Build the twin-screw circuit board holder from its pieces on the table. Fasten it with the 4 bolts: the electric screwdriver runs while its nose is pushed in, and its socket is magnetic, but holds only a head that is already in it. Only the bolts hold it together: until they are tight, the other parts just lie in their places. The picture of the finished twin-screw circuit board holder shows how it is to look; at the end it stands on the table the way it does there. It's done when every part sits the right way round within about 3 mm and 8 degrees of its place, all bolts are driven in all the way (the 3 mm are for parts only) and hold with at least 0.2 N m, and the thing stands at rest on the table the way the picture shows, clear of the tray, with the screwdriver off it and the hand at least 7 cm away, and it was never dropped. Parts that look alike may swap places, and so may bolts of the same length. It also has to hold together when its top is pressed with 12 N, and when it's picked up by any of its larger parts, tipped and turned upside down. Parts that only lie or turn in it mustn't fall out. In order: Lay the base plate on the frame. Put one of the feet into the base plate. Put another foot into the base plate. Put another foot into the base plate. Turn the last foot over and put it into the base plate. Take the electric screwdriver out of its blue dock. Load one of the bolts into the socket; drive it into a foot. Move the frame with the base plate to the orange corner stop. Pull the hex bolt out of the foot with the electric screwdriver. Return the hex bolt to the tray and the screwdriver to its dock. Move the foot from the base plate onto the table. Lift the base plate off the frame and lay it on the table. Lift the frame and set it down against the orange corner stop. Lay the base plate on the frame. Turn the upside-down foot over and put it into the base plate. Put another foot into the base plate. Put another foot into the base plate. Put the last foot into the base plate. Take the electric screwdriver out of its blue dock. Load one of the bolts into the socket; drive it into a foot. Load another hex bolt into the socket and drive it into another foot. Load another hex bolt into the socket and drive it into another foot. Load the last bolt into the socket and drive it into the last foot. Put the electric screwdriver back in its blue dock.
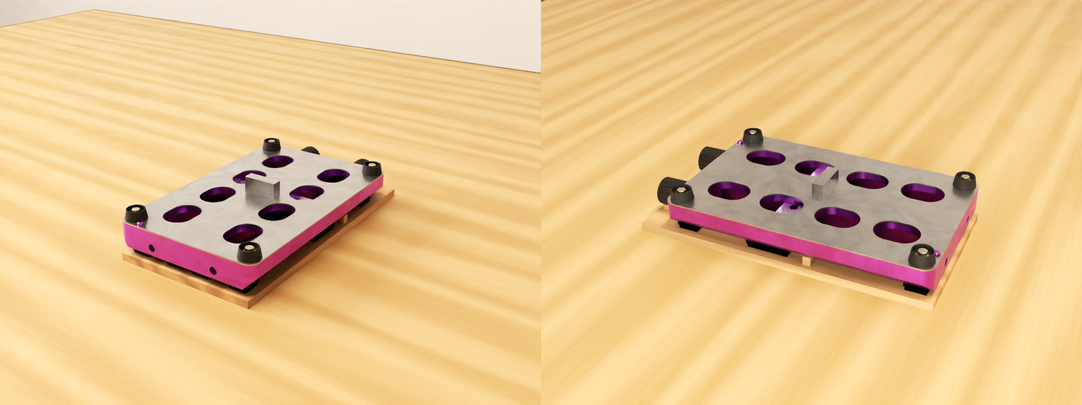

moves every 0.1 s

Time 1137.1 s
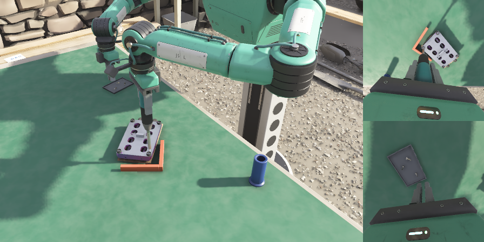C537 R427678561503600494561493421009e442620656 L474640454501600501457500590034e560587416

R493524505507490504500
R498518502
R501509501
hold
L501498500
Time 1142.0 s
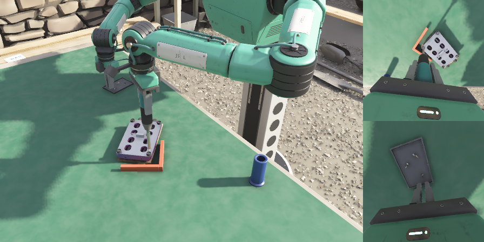C537 R424686562500600500568500426009e442622654 L474640454501600501457500590034e560587416

hold
hold
hold
hold
hold
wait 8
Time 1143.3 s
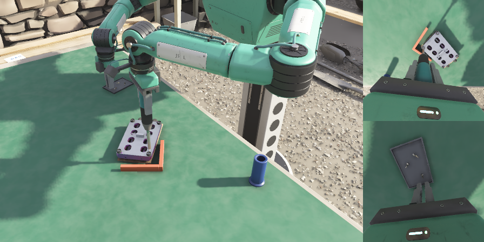C537 R424686562500600500568500426009e442622654 L474640454501600501457500590034e560587416

hold
hold
hold
hold
hold
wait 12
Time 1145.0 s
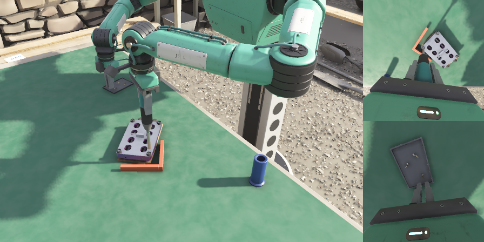C537 R424686562500600500568500426009e442622654 L474640454501600501457500590034e560587416

hold
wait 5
L501498500
L500498499
L499499499
L500500499
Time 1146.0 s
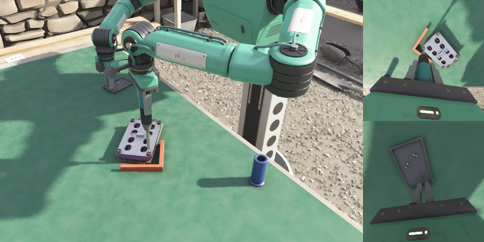C537 R424686562500600500568500426009e442622654 L474640453501600501457500590034e559587416

L501502500
L501502500
L501502500
L501502499
L501503500
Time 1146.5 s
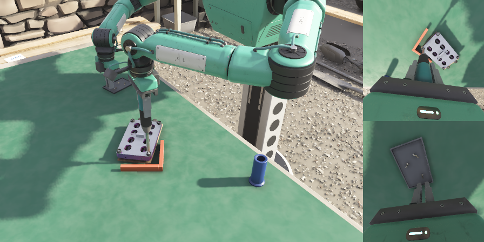C537 R424686562500600500568500426009e442622654 L473642453501600501457500590034e559588416

L501503500
L501503500
L501501500
L501502500
L501503500
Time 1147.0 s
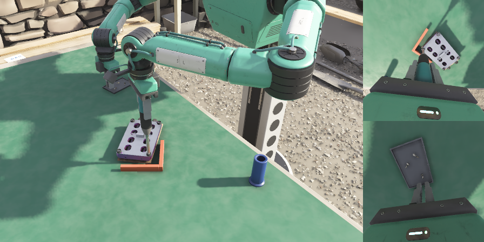C537 R425686562500600500568500426009e442622654 L473644453501600501457500590034e559589417

L501498500
hold
hold
hold
hold
hold
